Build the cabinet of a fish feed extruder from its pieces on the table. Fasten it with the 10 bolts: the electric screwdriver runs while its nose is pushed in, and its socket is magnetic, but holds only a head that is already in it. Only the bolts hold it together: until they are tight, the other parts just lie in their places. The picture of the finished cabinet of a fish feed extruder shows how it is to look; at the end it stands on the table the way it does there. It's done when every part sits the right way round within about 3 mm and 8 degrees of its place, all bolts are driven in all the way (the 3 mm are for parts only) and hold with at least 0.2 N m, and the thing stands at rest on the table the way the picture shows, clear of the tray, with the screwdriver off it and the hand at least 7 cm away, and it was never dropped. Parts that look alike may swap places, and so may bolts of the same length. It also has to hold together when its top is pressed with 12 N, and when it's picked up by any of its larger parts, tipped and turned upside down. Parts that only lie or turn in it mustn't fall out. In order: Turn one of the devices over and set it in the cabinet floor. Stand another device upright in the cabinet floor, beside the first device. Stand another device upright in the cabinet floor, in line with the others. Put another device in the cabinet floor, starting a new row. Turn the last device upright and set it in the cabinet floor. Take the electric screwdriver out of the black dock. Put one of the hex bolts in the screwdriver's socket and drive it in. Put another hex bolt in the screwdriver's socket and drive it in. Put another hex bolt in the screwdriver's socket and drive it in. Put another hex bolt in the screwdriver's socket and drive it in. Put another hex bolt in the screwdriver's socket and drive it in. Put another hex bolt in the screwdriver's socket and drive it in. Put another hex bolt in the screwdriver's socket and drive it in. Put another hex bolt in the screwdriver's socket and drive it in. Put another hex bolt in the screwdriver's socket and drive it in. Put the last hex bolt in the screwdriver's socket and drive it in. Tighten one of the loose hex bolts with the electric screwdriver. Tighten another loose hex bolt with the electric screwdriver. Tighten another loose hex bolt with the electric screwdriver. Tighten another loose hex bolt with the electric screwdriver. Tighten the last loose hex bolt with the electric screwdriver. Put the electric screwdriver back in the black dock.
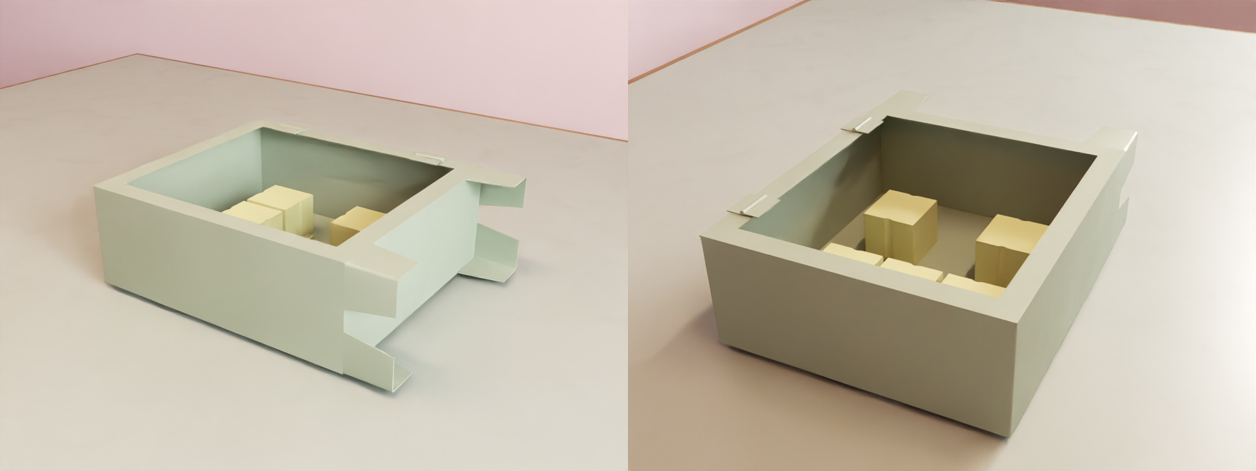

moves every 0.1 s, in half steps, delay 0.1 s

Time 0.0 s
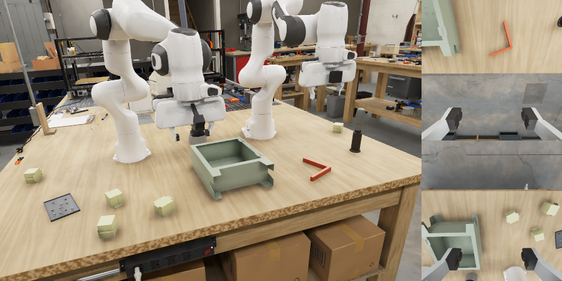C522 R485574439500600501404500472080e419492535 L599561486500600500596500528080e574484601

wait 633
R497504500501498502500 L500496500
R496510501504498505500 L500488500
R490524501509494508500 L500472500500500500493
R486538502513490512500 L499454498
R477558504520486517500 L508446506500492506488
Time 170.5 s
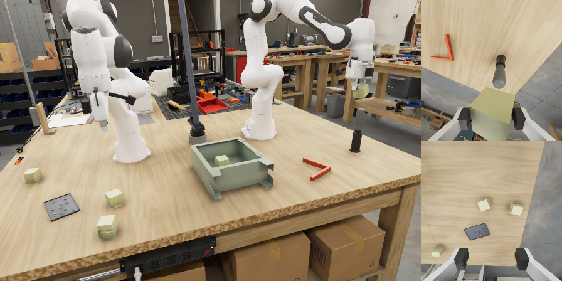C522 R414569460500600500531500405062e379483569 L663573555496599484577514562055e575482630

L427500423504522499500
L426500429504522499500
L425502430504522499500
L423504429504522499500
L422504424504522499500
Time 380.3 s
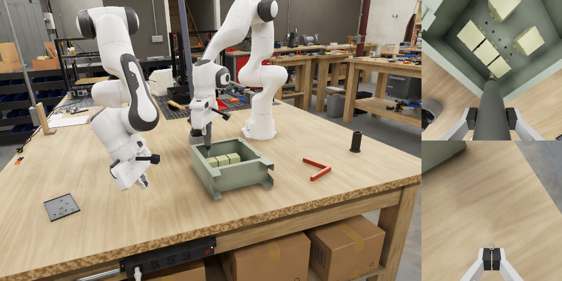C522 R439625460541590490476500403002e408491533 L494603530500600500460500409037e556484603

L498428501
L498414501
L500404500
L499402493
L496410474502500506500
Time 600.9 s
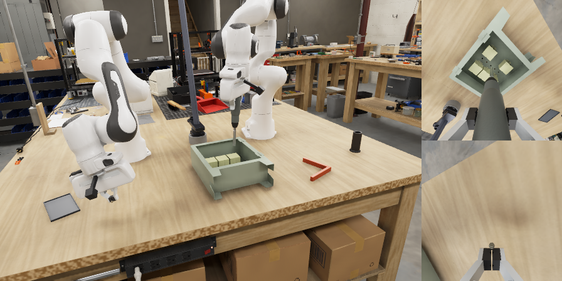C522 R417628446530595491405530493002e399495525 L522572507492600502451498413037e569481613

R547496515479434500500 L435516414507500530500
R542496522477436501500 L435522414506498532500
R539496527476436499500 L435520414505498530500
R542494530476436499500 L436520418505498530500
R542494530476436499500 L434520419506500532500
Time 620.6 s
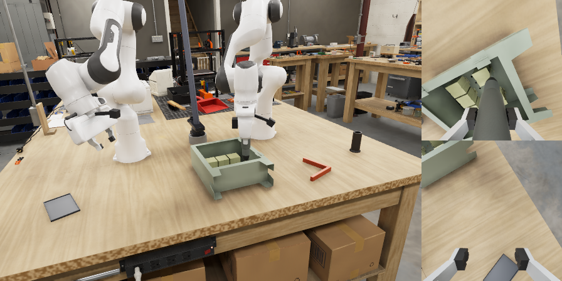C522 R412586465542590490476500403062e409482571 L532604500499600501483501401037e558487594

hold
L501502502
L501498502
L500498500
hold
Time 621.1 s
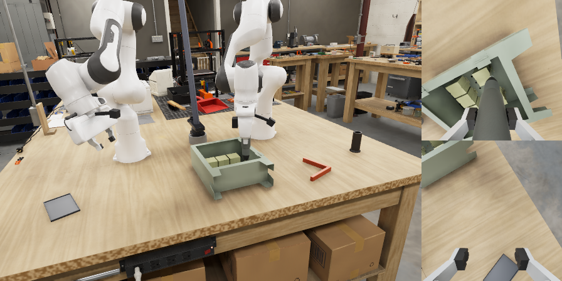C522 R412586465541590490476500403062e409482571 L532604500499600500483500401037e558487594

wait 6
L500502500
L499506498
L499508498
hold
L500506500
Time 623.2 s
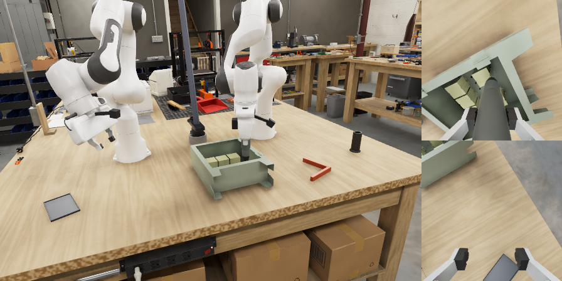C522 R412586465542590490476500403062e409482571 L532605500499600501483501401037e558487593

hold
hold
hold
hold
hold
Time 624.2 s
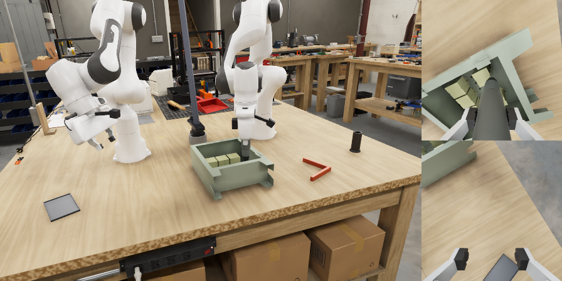C522 R412586465541590490476500403062e409482571 L532605500499600501483501401037e558487593

hold
hold
hold
hold
hold
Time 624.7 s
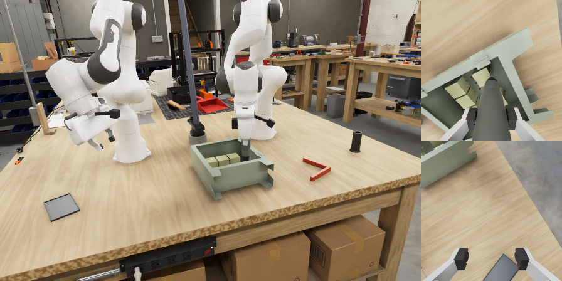C522 R412586465541590490476500403062e409482572 L532605500499600501483501401037e558487593

hold
hold
hold
hold
hold
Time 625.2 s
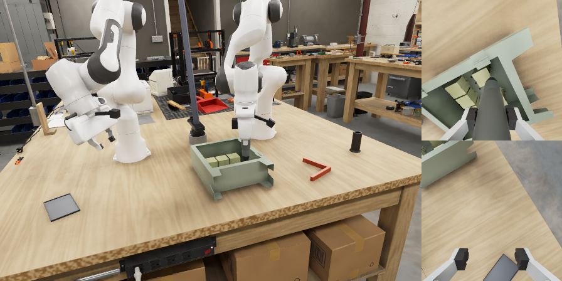C522 R412586465541590490476500403062e409482571 L532605500499600501483501401037e558487593

hold
hold
hold
hold
hold
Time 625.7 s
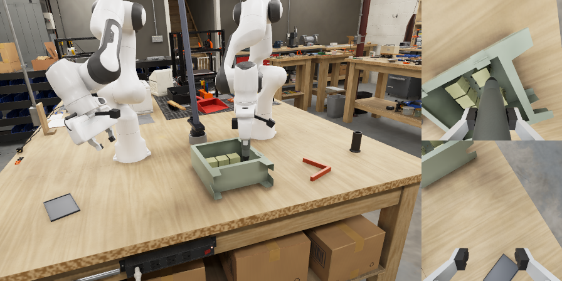C522 R412586465541590490476500403062e409482571 L532605500499600501483501401037e558487593

hold
hold
hold
hold
hold
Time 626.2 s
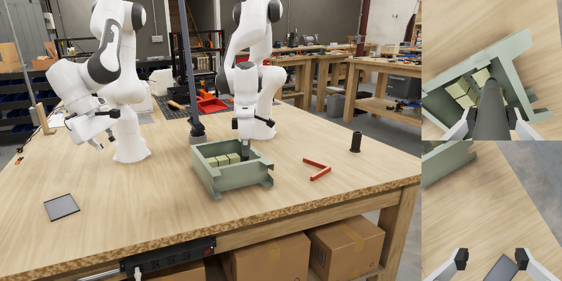C522 R412586465541590490476500403062e409482571 L532605500499600501483501401037e558487593

hold
hold
hold
hold
hold
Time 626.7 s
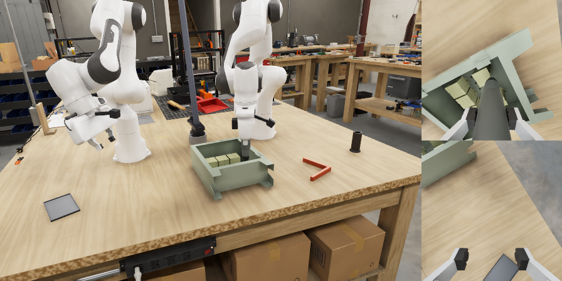C522 R412586465541590490476500403062e409482571 L532605500499600501483501401037e558487593

hold
hold
hold
hold
hold
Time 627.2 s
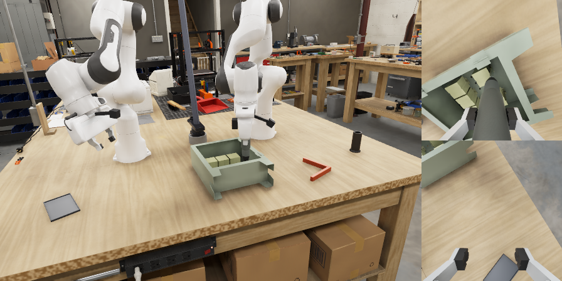C522 R412586465541590490476500403062e409482571 L532605500499600501483501401037e558487593

hold
hold
hold
hold
hold
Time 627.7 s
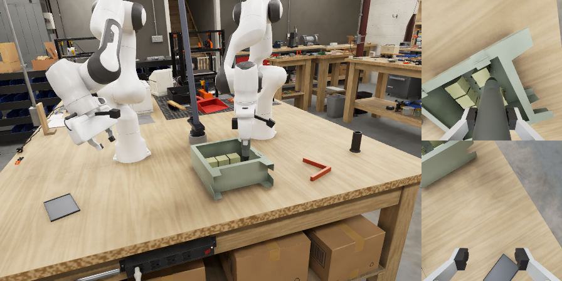C522 R412586465541590490476500403062e409482571 L532605500499600501483501401037e558487593

hold
hold
hold
L500500500
L500486500
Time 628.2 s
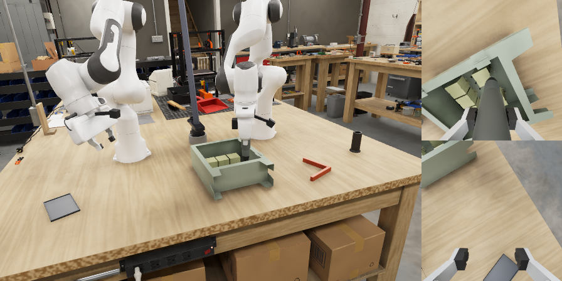C522 R412586465541590490476500403062e409482571 L532605500499600501483501401037e558487593

L500478500
L500476500
L499472498
L500460497
L502444496
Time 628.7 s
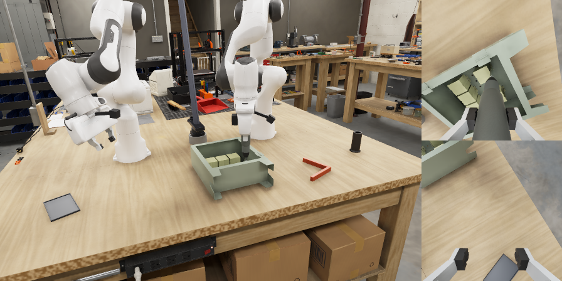C522 R412586465542590490476500403062e409482571 L532600500499600500483500401037e560486596

L502432499
L495442515
L484468540
L478492563
L474498575
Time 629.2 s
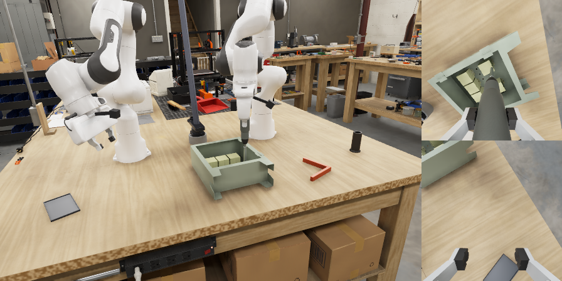C522 R412586465542590490476500403062e409482571 L531587503499600500483500401037e565483604

L479512562
L486538533
L495556510
L499554498
L500540497
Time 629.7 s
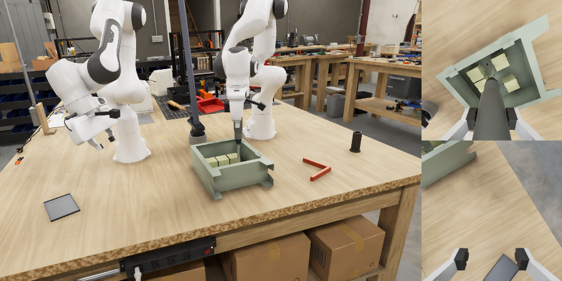C522 R412586465542590490476500403062e409482571 L526594515499600500483500401037e567482608

L500526497
L502512499
L502504499
hold
hold
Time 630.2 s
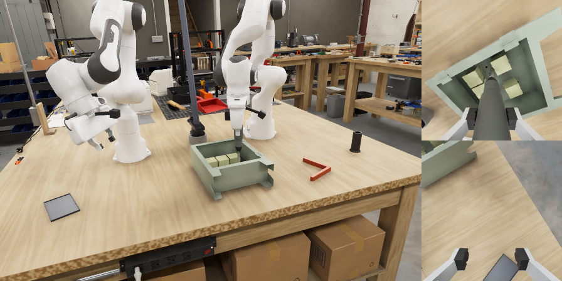C522 R412586465541590490476500403062e409482572 L526601514499600500483500401037e564483604

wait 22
L502500499
L503502495
L505506493
L503506495
L502504496
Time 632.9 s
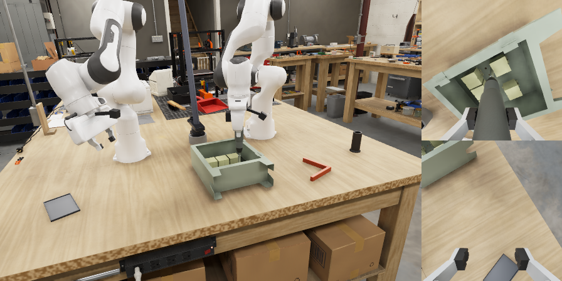C522 R412586465541590490476500403062e409482572 L527602514499600500483500401037e563483603

L500504494
hold
L500502500
hold
L498500501
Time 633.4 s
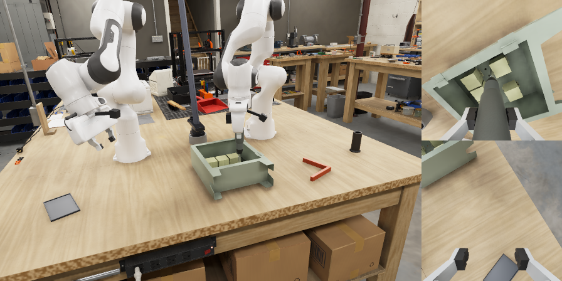C522 R412586465541590490476500403062e409482572 L527603513499600501483501401037e562484602

hold
L499500498
L500502497
L504502499
L504504502
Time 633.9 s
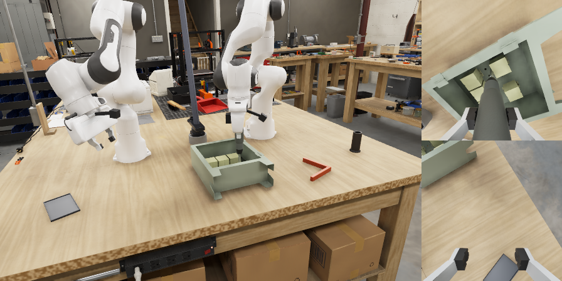C522 R412586465541590490476500403062e409482572 L527603513499600501483501401037e562484602

L501506504
hold
L498506501
L502506499
L501506502
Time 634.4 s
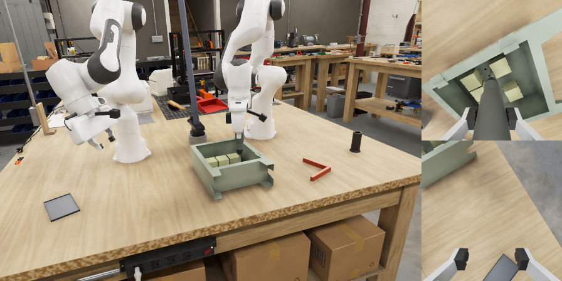C522 R412586465542590490476500403062e409482571 L527603513499600500483500401037e563484602

L501506502
L500508503
L500510500499500498500
L500510500
L501510502
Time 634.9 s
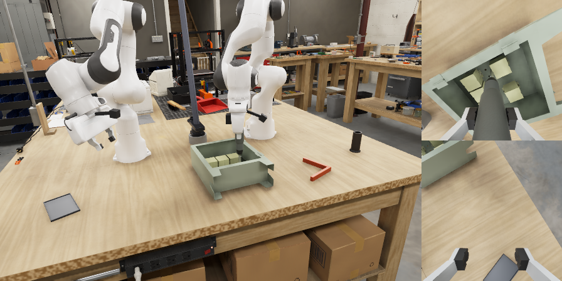C522 R412586465541590490476500403062e409482572 L527604513500600501483501401037e562484602

hold
L501508502
hold
L500508500
L500508500
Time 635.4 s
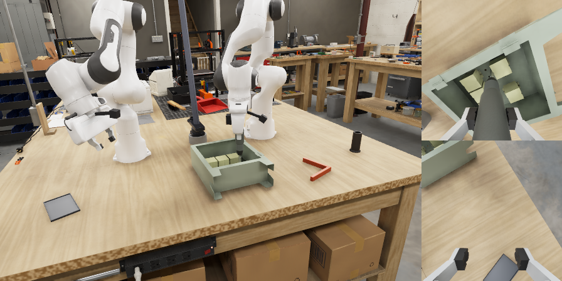C522 R412586465541590490476500403062e409482572 L527604514499600501483500401037e562484602

hold
L503508500
hold
L501508502
hold
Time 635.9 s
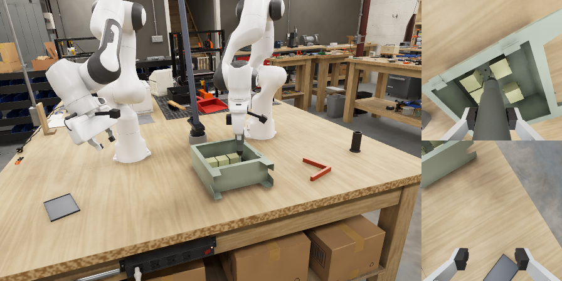C522 R412586465541590490476500403062e409482572 L527605513499600501483501401037e562484601

hold
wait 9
L501494502
L501482502
L500484503
L496490508
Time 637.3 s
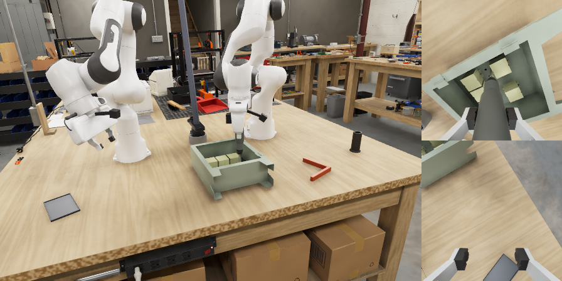C522 R412586465542590490476500403062e409482571 L527603514499600500483500401037e563483603

L494494518
L491492526
L489492530
L488494532
L489494525
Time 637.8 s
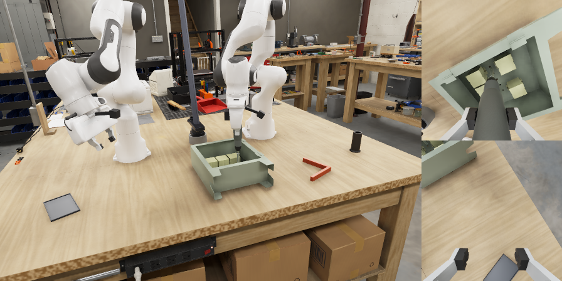C522 R412586465542590490476500403062e409482571 L526601519499600500483500401037e565482607

L493494516
L498494510
hold
hold
hold
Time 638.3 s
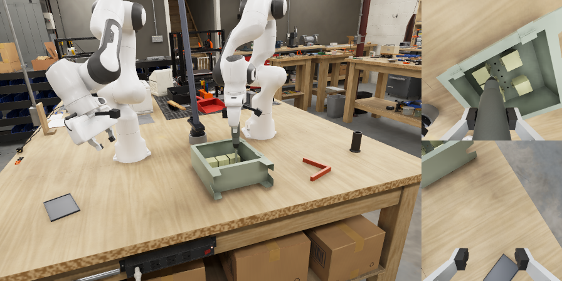C522 R412586465541590490476500403062e409482571 L524600523499600500483500401037e567482610

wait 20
L500500500
L500502506
L499506508
L500508506
L501508502
L502506499
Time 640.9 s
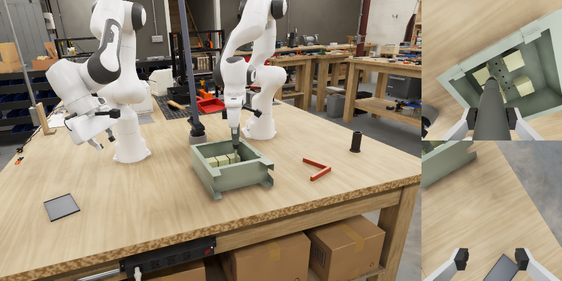C522 R412586465541590490476500403062e409482571 L524602524499600500483500401037e566482609

L503504500
L503502503
L501500504
L497502503
L496502498
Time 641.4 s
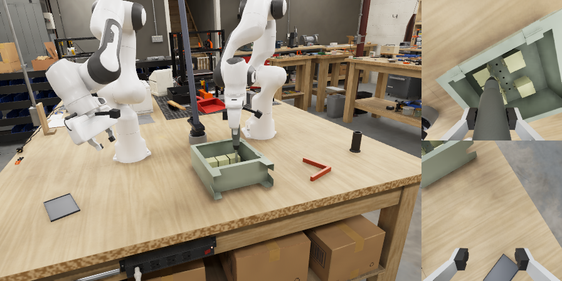C522 R412586465541590490476500403062e409482571 L525603524499600500483500401037e566482609

L497502497
L500502497
L501504502
L501504504
L498504504
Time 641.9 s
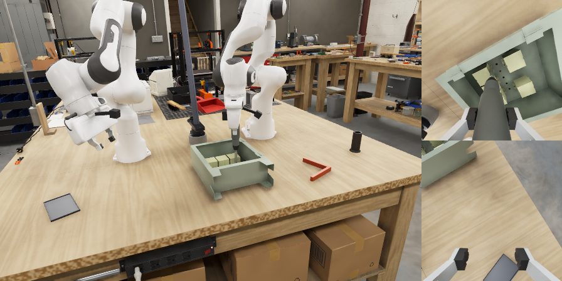C522 R412586465541590490476500403062e409482571 L524603524499600500483500401037e566482609

hold
L498506501
hold
L501506502
L501508502
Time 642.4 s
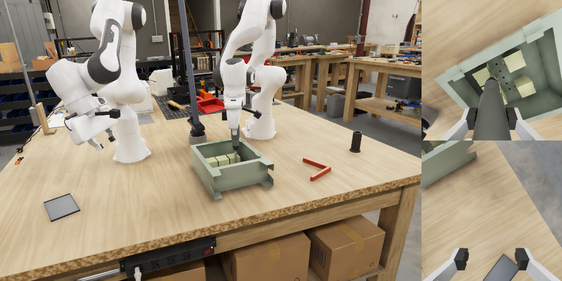C522 R412586465541590490476500403062e409482571 L524603524500600500483500401037e566482609

L500508500
L500508500
L500508500
L500510500
hold
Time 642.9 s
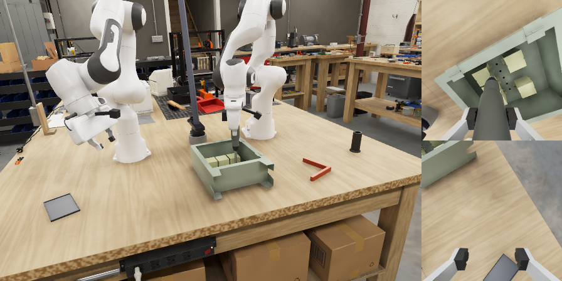C522 R412586465541590490476500403062e409482571 L524604524499600500483500401037e565482608

L501508502
L501510502
hold
hold
hold
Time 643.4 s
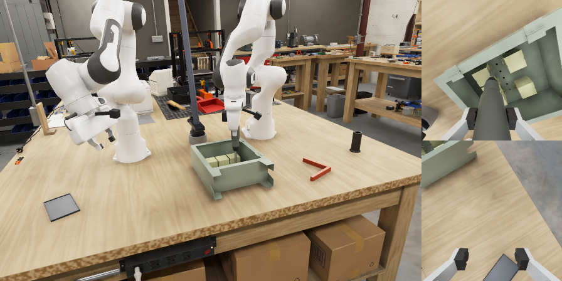C522 R412586465541590490476500403062e409482571 L524604524499600501483500401037e565482608

L501510502
L501508502
hold
L501508502
hold
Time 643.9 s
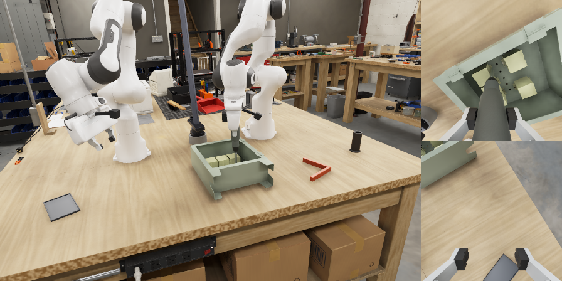C522 R412586465541590490476500403062e409482571 L524605524499600500483500401037e565482608

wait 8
L501504502
L501490502
L502480499
L503482495
L501482486
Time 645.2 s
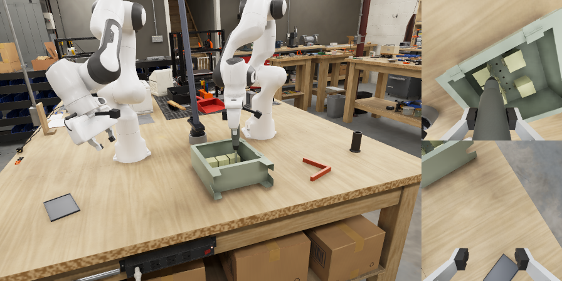C522 R412586465542590490476500403062e409482571 L524602524499600500483500401037e566482609

L493486480
L478486474
L458492475
L448498482
L450502490
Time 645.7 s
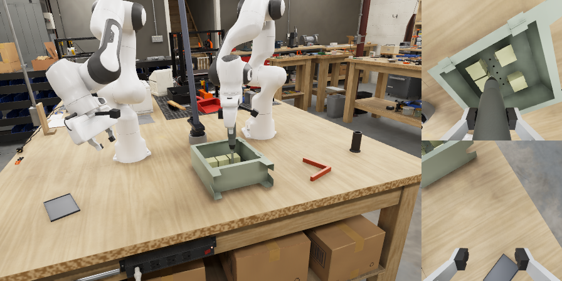C522 R412586465541590490476500403062e409482572 L518600518500600501483500401037e564483606

L463500497
L480502504
L492502506
L500500506
L500498503
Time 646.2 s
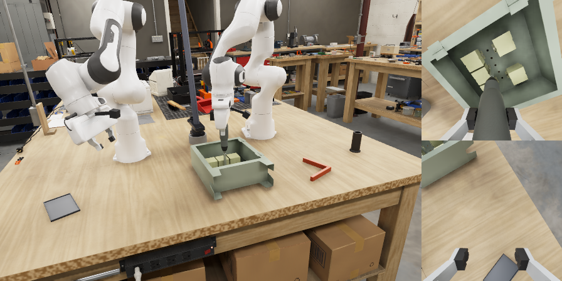C522 R412586465541590490476500403062e409482572 L512601518499600500483500401037e560484603

hold
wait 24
L500500503
L500504506
L500506506
L498506504
